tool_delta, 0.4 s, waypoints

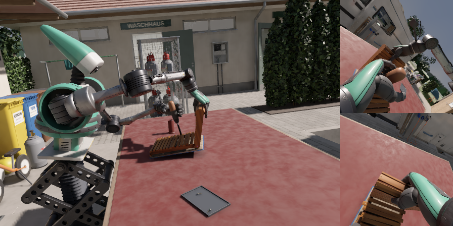R 129 296 1190, -22 96 16, 94 25 -23, 0, tips 12 31 125, 20 43 120, 6 43 121, -12 47 120, -27 85 110. L -14 268 1233, -9 -1 -100, -99 5 9, 66, tips 15 -7 125, 21 -88 125, 4 -87 125, -12 -88 121, -28 -90 109. Base. Camera 481, -2 22 97, 100 9 0

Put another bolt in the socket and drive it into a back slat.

R501501499497501500500t509550473i499490494m500495498r501498500l499500500 L500500500500500500499t500500500i500501500m500500500r500501500l500500500 B500500500
